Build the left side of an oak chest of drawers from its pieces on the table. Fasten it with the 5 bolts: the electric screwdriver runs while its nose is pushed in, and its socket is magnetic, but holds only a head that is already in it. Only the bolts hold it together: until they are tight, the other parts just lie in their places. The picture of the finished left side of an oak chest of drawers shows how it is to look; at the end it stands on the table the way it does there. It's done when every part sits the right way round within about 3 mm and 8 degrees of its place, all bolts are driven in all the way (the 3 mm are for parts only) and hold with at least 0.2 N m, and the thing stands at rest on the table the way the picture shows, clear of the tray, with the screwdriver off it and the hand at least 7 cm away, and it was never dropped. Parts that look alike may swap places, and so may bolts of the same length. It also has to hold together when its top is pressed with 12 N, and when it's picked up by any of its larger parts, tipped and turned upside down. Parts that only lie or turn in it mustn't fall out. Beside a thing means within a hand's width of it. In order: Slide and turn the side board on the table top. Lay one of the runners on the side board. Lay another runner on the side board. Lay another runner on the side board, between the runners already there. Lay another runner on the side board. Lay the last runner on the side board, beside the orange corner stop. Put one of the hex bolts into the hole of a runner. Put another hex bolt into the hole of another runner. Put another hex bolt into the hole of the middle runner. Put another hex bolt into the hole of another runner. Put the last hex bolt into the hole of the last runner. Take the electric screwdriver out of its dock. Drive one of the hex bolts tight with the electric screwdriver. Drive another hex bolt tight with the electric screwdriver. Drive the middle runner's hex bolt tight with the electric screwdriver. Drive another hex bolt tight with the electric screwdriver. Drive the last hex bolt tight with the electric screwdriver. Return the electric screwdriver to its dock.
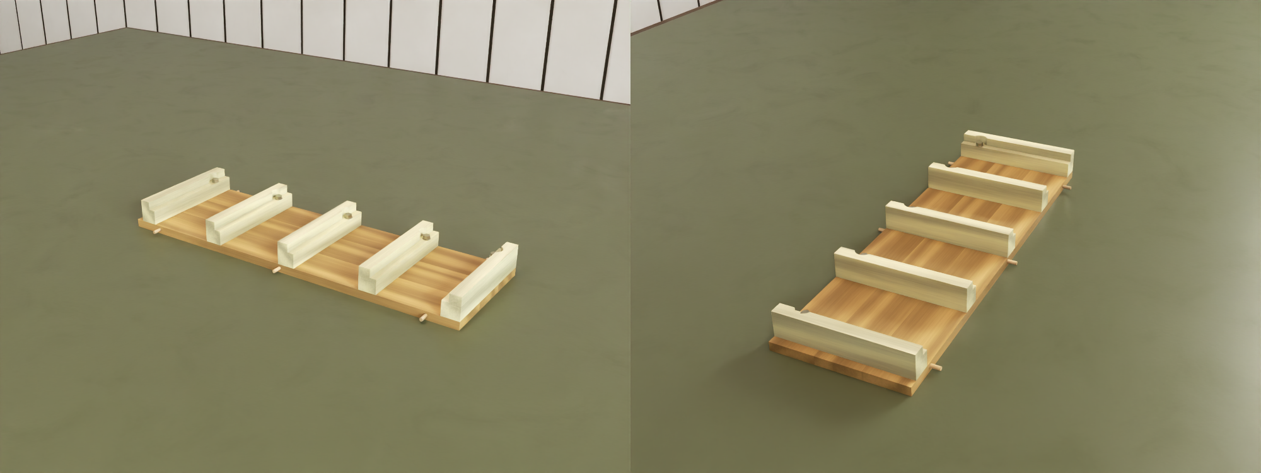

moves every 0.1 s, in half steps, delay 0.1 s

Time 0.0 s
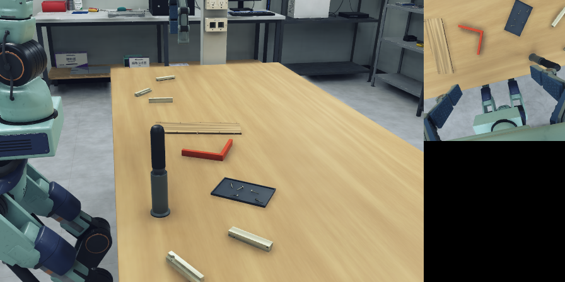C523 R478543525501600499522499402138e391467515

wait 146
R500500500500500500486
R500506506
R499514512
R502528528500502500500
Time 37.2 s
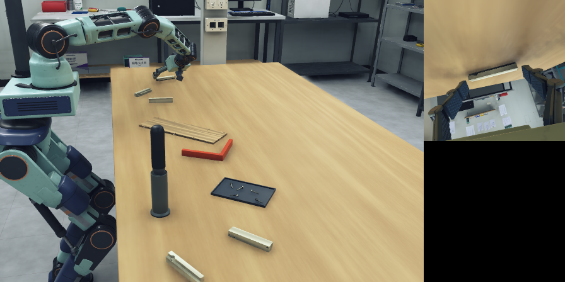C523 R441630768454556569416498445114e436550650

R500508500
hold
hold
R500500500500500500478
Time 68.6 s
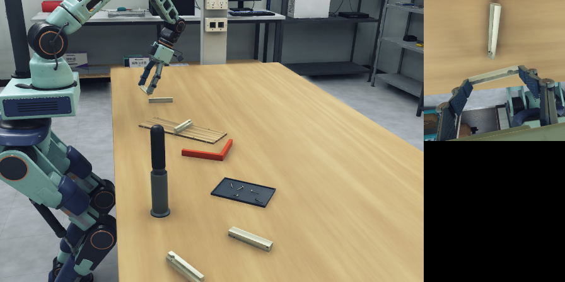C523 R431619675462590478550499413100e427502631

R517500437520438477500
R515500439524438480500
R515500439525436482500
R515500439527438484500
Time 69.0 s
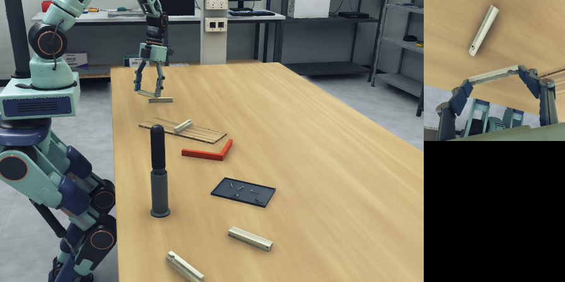C523 R434619661489598482584500446100e418489621

R517498439529438490500e476456418
R517496437531438494500
R514496441528440498500
R512496445528442500500e495488411
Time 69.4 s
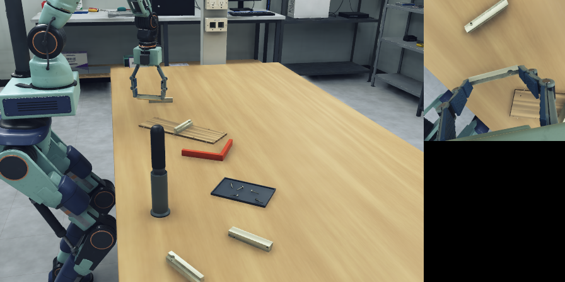C523 R438619648500600503600500491100e412479604

R514496447528446504500e505500412
R514496445528444506500e517512403
R514498443527440510500
R513500439529438514500
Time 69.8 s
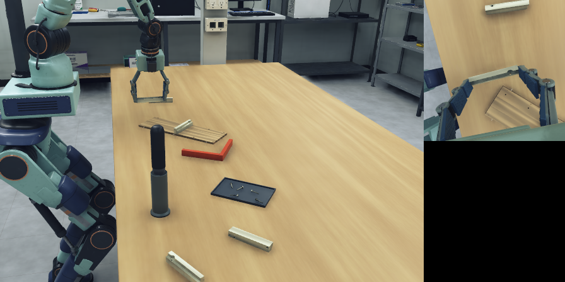C523 R441618636492597522594500533100e413478584

R513502437527438516500
R511504439523442518500
R508508446519448519500
R507514454515456517500
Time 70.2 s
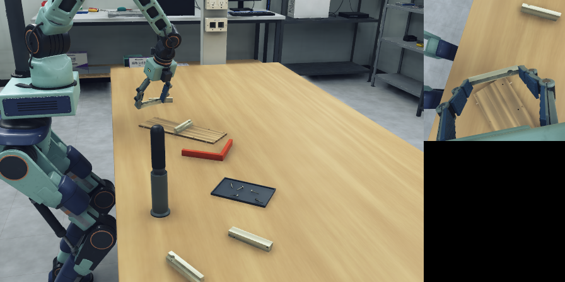C523 R444618623467589532570500572100e423492557

R507526464509464513500
R504538474505474510500
R501538484502484506500
R501532492
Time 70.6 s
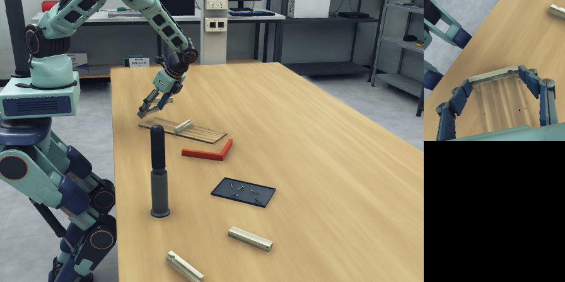C523 R445625616451582528551500586100e432507550

R500518498
hold
R500500500500500500500
hold
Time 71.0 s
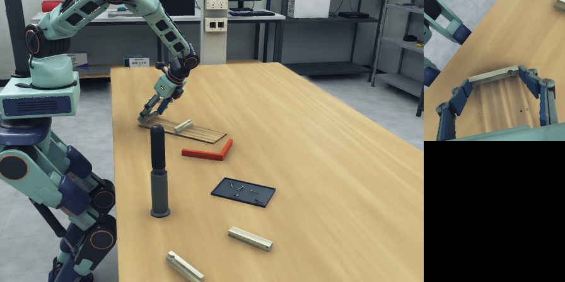C523 R445628615451583527549500587100e435510550

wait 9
R500502500
R502504502
R504506502
R504508500
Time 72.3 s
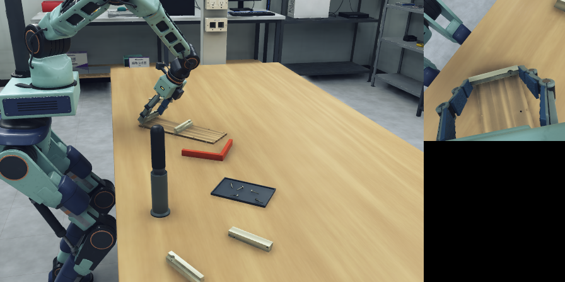C523 R445628616451582527549500587100e435511550

R502508500
R500508500
R500506500
R500506500
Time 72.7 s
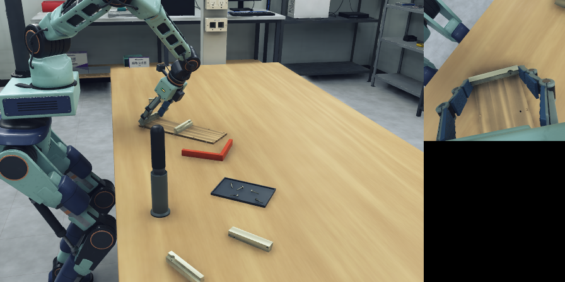C523 R446630615450582527549501587100e436512550

R500506500
R500506500
R500500500
hold
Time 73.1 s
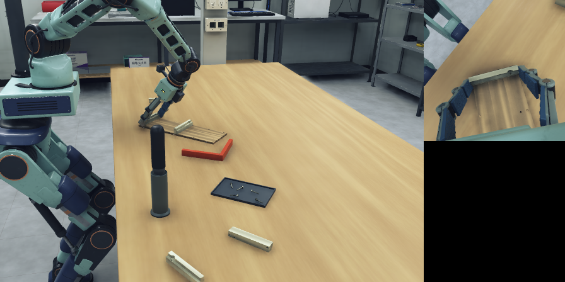C523 R446631616450582528549500587100e436513550

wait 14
R502502502
hold
hold
R502502500
hold
hold
hold
hold
hold
hold
hold
hold
R502502500500498498500
R502502502500500498500
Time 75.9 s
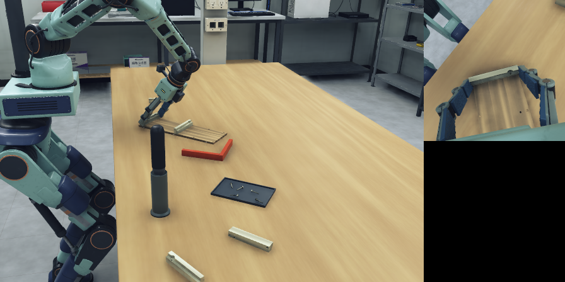C523 R446631616450582528549500587100e436513550

R502502502500502500500
R502502500500502500500
hold
hold
R502502500500498500500
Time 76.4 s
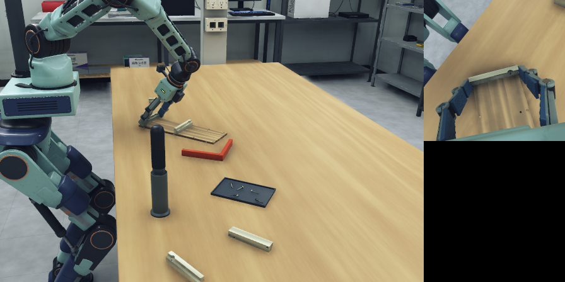C523 R446631616451582528550500587100e436513550

hold
hold
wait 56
R502502500498500498514
hold
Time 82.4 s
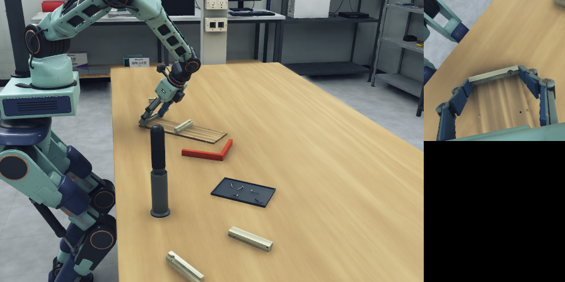C523 R446631616450582528549500587100e437513550

R500502500500500500500
hold
R500498500
R500488500
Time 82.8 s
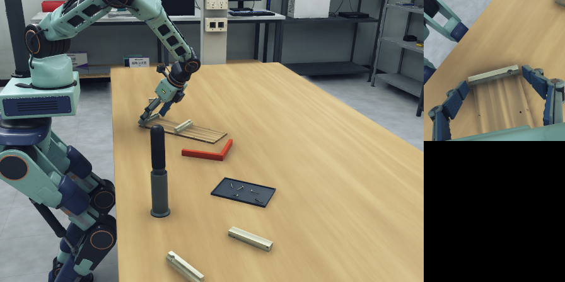C523 R446631616451582528549500587114e437513550

R502476502500502498500
R501454514498508496500
R500440532494514494500
R499452562489526487500
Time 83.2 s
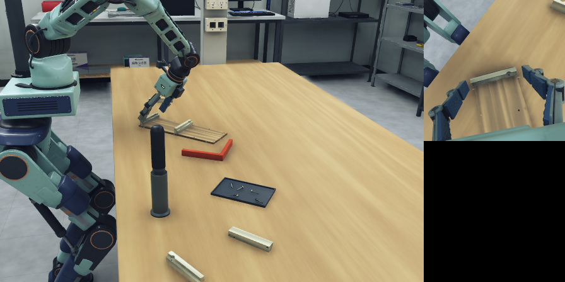C523 R446625617453583528551500586114e434508551

R502474586485536481500
R501488598483542481500
R498494602483544481500
R498500604481544481500
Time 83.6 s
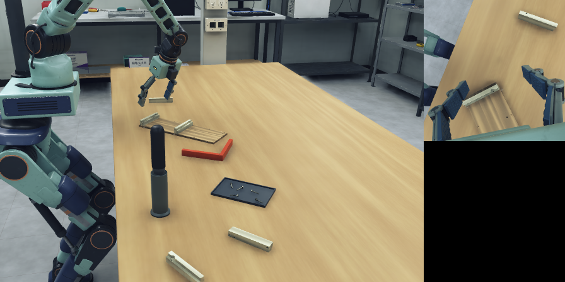C523 R446618634471591528571501570114e428493565

R500500604477544482500
R502498602477542486500
R501496598477542488500e475488624
R499496592477540490500
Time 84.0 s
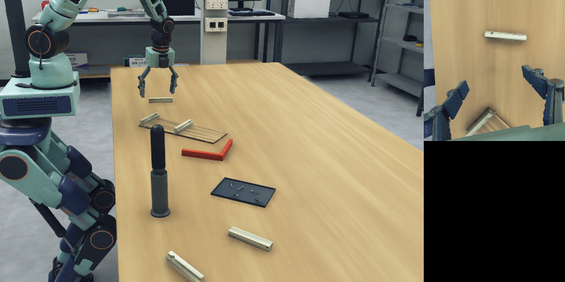C523 R446618656491598519590500543114e422484594

R499500588479536490500
R499518572482528493500
R496536554488522495500
R498538528494512498500
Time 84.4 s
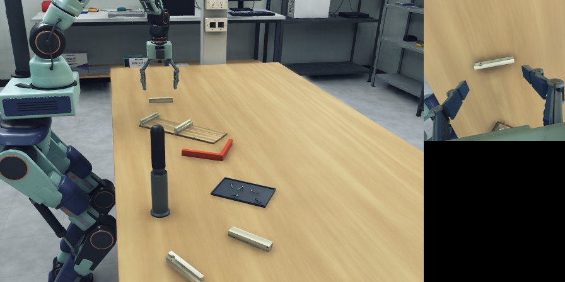C523 R445619675500600504598500518114e419487617

R497532510
R500518500
R500506500500500500500
hold
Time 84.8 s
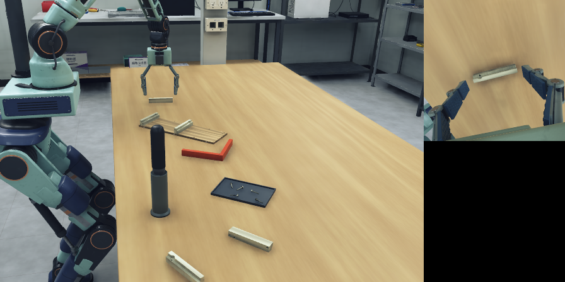C523 R445626679501600501599499513114e421492624

hold
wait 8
R500502500
R500510500
R500518502
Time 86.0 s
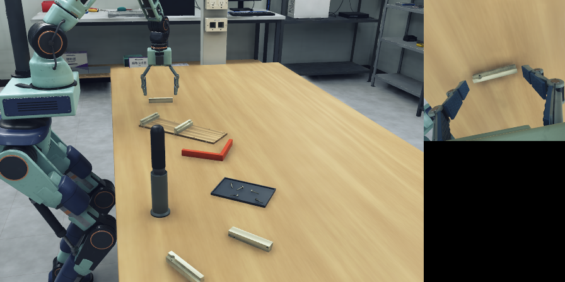C523 R445626679501600501599499512114e421492624

R500526502
R500530502
R502524500
R502512500
